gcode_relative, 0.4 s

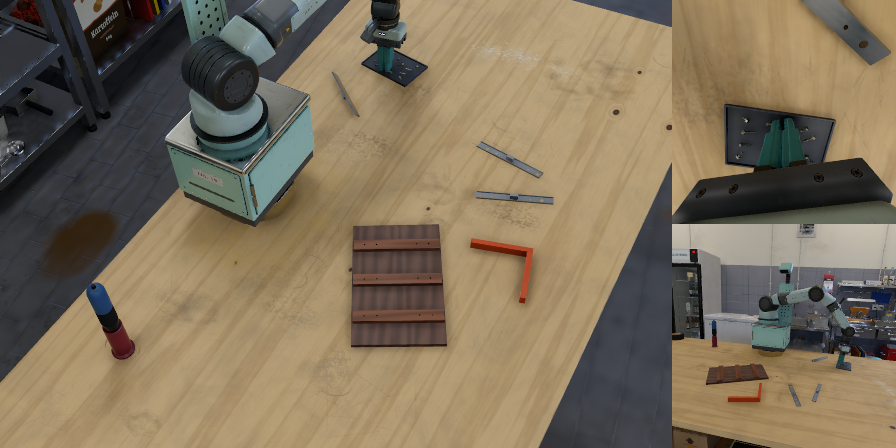R 67 516 19, 3 -10 -99, -99 -13 -2, 5. Camera 917 -1001 1465, -37 53 -77, 86 51 -6

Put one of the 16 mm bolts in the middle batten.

G91 G1 X3.8 Y-3.2 Z17.3 A-0.5 B-0.1 C0.0 S3.0
